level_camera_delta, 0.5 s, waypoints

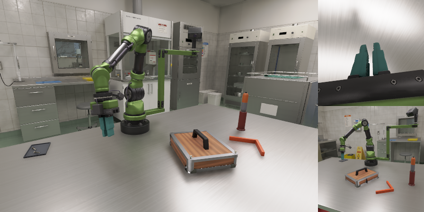R -190 261 602, 12 98 -15, 92 -17 -36, 13. Camera 386, 0 25 97, 100 -1 0

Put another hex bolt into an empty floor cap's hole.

R341513525514564499500
